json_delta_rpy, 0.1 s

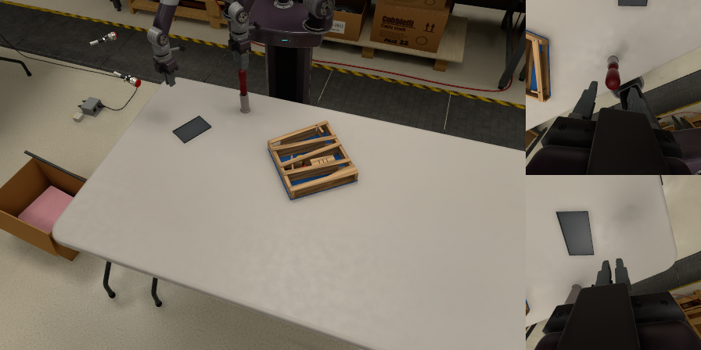R 461 -351 192, 0 0 -100, -37 -93 0, 12. L 346 -63 266, 3 -4 -100, -66 -75 1, 56. Base. Camera 1700 533 1372, -58 -23 -78, -32 95 -4

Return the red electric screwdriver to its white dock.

{}
